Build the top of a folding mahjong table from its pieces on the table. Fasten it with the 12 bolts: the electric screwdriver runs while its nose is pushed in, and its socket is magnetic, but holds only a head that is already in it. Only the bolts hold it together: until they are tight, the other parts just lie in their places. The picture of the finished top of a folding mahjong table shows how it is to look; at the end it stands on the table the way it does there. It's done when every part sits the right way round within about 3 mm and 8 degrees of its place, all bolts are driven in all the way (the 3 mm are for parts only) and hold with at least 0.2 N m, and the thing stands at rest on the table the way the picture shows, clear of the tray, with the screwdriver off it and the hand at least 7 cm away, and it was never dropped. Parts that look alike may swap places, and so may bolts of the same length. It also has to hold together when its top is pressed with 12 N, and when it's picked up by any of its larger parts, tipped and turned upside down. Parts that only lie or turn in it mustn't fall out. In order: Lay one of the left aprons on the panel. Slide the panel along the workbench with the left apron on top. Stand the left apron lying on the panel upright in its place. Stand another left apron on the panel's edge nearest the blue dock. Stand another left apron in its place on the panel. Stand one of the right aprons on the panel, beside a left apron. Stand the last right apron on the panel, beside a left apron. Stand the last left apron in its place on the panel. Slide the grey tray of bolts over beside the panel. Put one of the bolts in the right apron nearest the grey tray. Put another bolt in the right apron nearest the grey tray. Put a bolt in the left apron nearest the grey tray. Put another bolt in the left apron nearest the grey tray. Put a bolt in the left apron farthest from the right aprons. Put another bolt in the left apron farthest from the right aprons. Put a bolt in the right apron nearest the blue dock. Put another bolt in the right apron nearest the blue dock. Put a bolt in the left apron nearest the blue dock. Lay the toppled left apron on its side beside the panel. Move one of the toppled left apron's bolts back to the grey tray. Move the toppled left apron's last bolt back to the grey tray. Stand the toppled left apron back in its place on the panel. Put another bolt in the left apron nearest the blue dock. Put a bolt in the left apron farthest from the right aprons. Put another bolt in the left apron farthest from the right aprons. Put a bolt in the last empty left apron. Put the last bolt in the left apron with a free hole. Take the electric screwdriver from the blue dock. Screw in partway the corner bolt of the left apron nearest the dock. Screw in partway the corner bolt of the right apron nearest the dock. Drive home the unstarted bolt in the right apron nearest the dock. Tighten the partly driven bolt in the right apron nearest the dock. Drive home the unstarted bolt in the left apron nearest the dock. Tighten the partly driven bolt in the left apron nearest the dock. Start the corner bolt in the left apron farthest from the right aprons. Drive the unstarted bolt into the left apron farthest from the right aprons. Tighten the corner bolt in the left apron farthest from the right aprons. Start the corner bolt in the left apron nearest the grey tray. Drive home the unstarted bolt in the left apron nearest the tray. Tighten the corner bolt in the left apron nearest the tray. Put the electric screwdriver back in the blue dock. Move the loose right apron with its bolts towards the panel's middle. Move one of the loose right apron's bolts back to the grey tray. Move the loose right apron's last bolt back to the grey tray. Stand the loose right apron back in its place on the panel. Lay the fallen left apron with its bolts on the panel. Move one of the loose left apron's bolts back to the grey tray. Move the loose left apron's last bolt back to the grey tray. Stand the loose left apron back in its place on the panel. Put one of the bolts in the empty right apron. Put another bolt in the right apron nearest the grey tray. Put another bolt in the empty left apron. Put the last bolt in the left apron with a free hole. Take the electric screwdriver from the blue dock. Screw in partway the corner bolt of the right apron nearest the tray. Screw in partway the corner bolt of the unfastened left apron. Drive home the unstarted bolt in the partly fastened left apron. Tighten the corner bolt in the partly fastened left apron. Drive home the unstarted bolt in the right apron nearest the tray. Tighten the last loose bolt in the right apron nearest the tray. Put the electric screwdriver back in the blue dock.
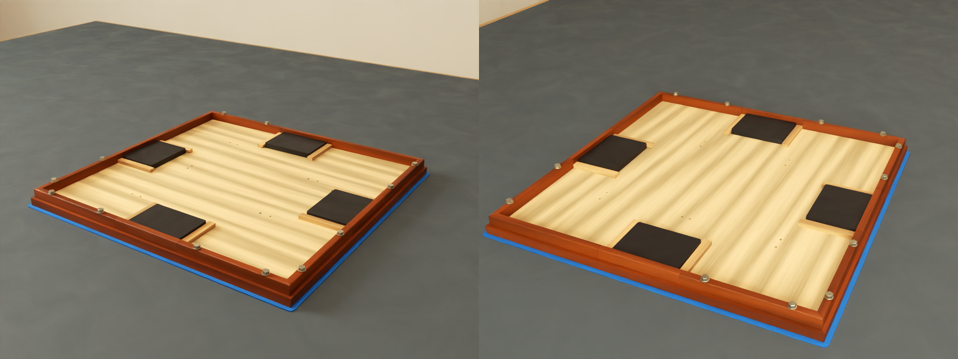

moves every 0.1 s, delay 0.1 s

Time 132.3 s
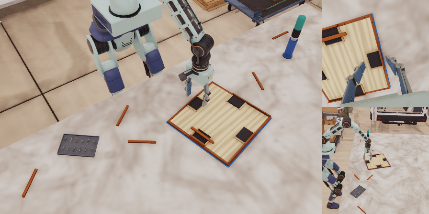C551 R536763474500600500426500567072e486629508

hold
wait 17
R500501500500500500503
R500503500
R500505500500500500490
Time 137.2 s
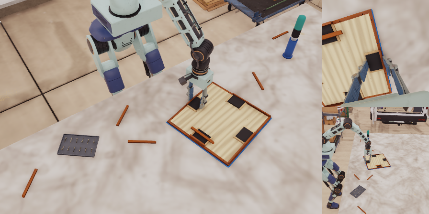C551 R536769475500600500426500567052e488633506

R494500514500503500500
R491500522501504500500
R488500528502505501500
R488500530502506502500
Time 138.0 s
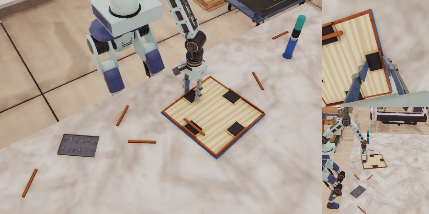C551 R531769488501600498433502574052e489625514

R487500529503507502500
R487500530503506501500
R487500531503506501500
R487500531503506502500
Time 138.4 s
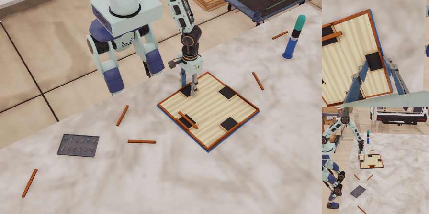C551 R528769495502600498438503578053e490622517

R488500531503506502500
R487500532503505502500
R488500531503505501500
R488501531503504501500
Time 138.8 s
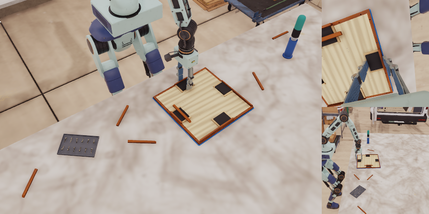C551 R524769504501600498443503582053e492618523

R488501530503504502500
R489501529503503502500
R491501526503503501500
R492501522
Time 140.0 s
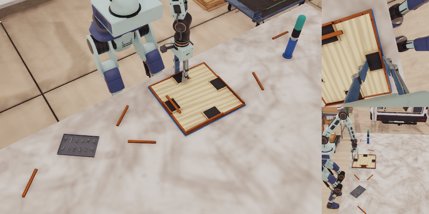C551 R521769514501600498448502586052e495615529

R497500498
hold
hold
hold
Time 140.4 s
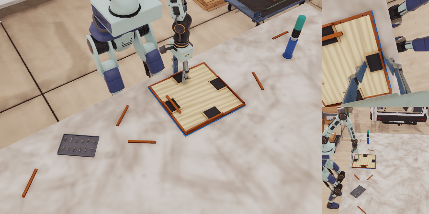C551 R520769514500600500448500586066e493616527

hold
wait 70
R500499500
R500496500500499500506
R500490498
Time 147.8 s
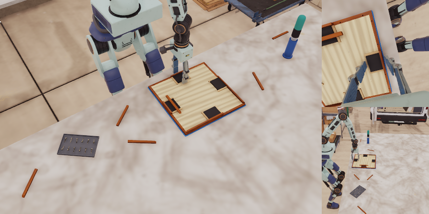C551 R520768514500600501448500586067e492615526

R498485494500500500509
R496483485
R493484474500500500515
R491488462
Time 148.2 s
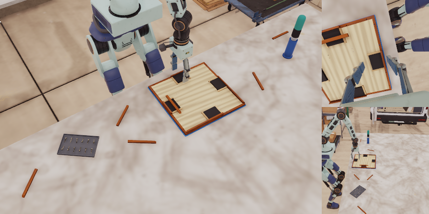C551 R519763511500600500448500585081e487613527

R489493453501501499522
R488498450
R486502449500500499519
R487506452500500499500
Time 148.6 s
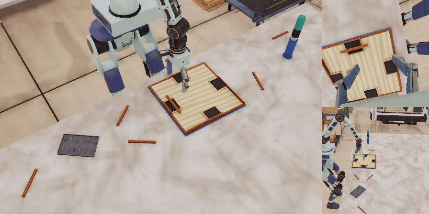C551 R514759489501600502448499586114e475616516

R488511457500500499508
R492515468
R495517480
R498515490
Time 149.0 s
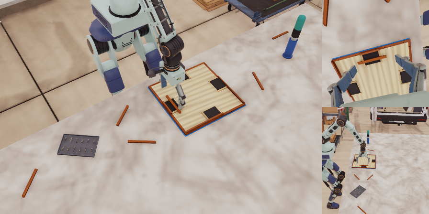C551 R510765473502600503448499586129e472625507

R500510496
R501505499
hold
hold
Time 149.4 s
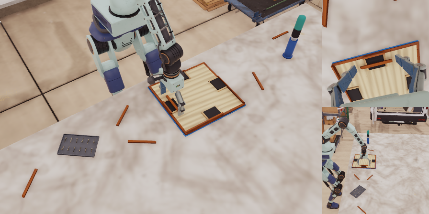C551 R510768471502600502448500586129e472627505

hold
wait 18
R500500500500500500497
R500501500
R500503500500500500495
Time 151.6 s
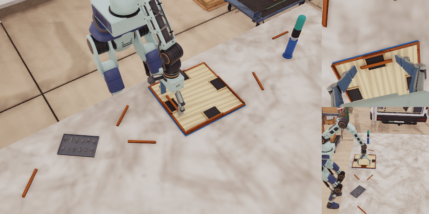C551 R510768471502600502448500586127e473626506

R501506499
R501507499
R500506500
R500504500
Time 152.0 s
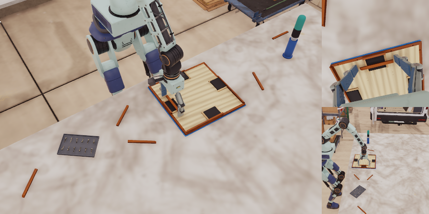C551 R510771471502600502448500586122e473628505

hold
R500500500500500500503
R500500500500500500503
R500500500500500500503
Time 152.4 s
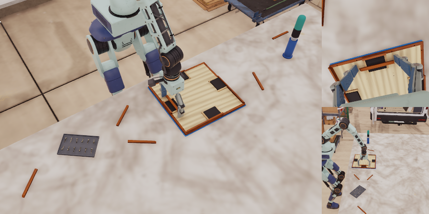C551 R510772471502600502448500586123e474629504

R500500500500500500496
hold
hold
hold
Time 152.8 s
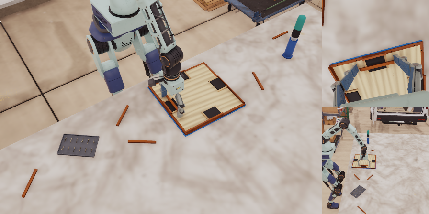C551 R510772471502600502448500586121e474629504

hold
hold
hold
R500500500500500500483
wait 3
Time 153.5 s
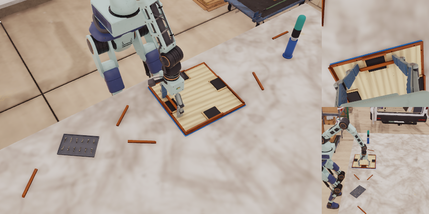C551 R510772471502600502448500586113e474629504

hold
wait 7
R500499500
R500497500
R500494500499500502500
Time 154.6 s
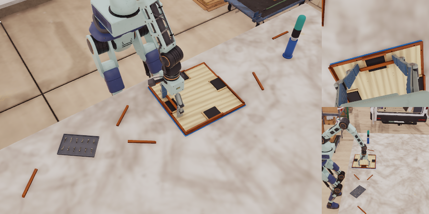C551 R510771471502600502448500586112e473628504

R500489500497500505500
R500486501494500511500
R500485501490500518500
R501486500486500525500
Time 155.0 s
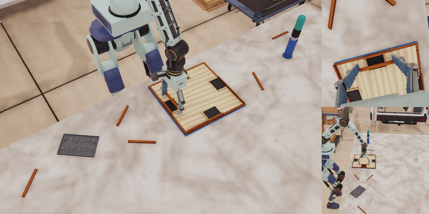C551 R510766471488599493448499586112e485624512

R501489500483500529500
R501493500482500530500
R501497499481500531500
R501500499481500532500
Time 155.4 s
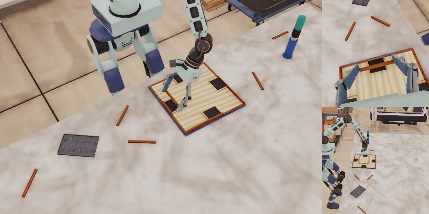C551 R510762471453584473449499586112e507628524

R502503500481499532500
R502507501482499529500
R501511501485499523500
R500513501490499517500
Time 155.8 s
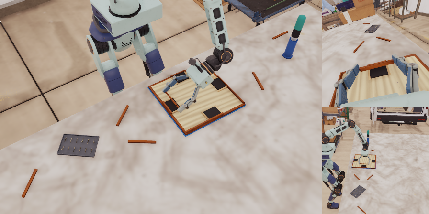C551 R511764471424547456449500586112e532652535

R499512501495500509500
R500510501498500504500
R500505500
R500503500
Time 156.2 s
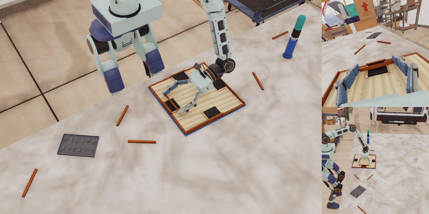C551 R511769471419534452449499586112e538668537

hold
hold
hold
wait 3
R500500500500500500514
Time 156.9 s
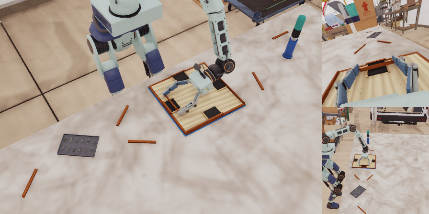C551 R511769471419534452449499586112e538669537

R500500500500500500509
hold
hold
R500499500
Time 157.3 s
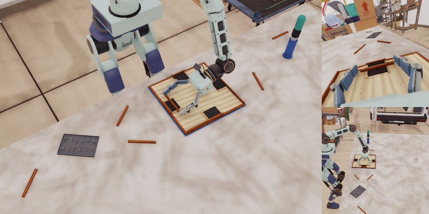C551 R511769471419534452449499586122e538669537

R500497500
R500494499
R501488498501502498503
R502484497502506496491
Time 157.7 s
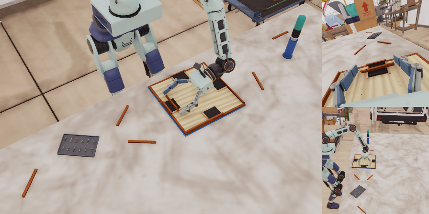C551 R511766471419535453450500587123e537666537

R504483494504512492500
R505485492505518487476
R506487490506523483500
R506490490505527480488
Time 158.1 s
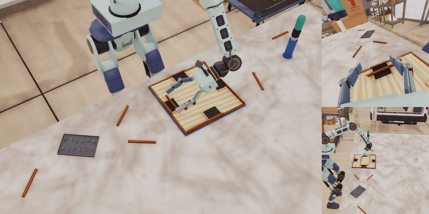C551 R513760468418549472468500595100e532659530

R506494492503529478500
R505496494501529477485
R503497497498529477500
R501498499496529478486
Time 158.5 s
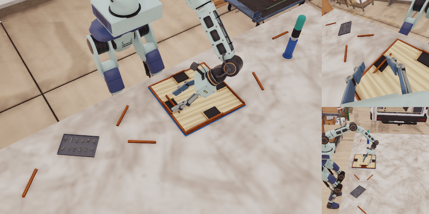C551 R515758465434575507510500599075e519653516

R500499501494529478500
R499500503492528479486
R497501506489528480500
R495502508487528481488
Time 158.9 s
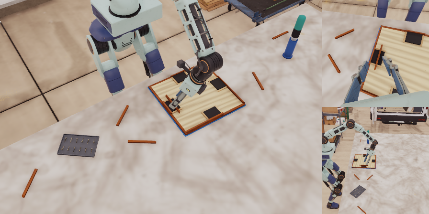C551 R515758466467593519551500586051e504639511

R493504509486528483500
R492507510486526486494
R494511508488520490500
R496512506491513494500
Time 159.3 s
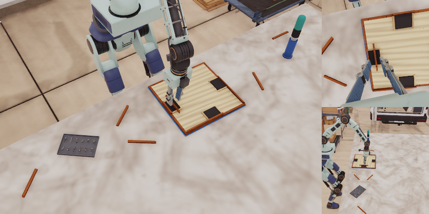C551 R512761470497600504582500557035e491622517

R498509503496507497500
R499505501499503499500
R500503500
hold
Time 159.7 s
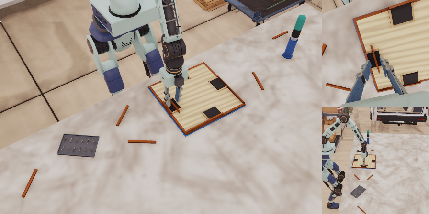C551 R511764471500600500586500551035e491622517

hold
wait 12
R500501500500500500491
R500502501500499500500
R500504501500499500481
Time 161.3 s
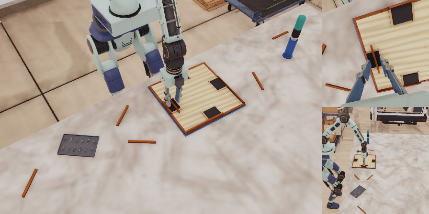C551 R512764471500600501585500552025e491622517

R500507500
R500508500
R500506500499499500497
R500503501
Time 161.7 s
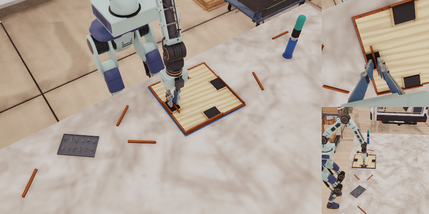C551 R512767471500600500585500553012e491624516

R500501501500500500500
hold
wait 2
R500500499500500500487
hold
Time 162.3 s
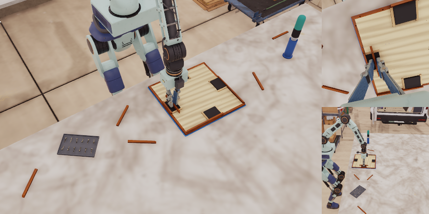C551 R512767472500600500585500553013e492624516

hold
hold
hold
hold
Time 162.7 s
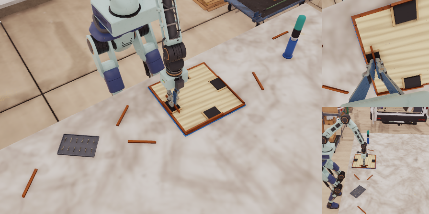C551 R512767471500600500585500553005e492624516

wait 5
R500499500
R500496500
R501492500500499500500
R505487500500497500500
R513484500500492500500
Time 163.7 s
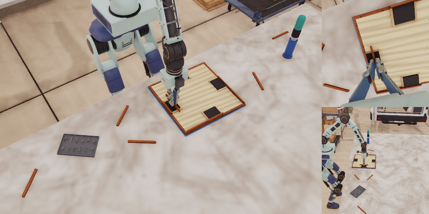C551 R512765471500600500584500554005e491623517

R524482498500484500500
R534485497501477500500
R544490497501471500500
R549494496500467500500
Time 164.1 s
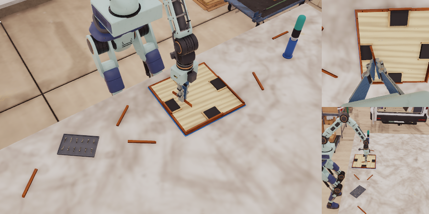C551 R524758471500600501567500574005e492621519

R551496496499465500500
R551498495500466499500
R552500495500465499500
R552502496500465499500
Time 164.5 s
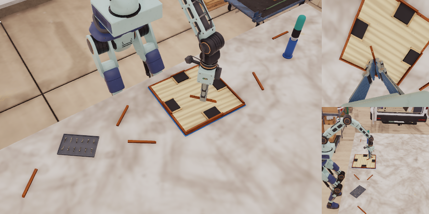C551 R549756469499600501514499599005e500630515

R551503496499466499500
R548506495499468499500
R545509496500469499500
R537513497500474499500
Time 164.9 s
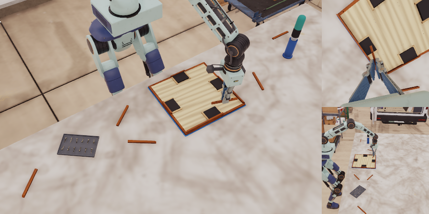C551 R567758468499600501471499596005e507640513

R527515498499482499500
R516514499499490499500
R506510499
R501506500500499499500
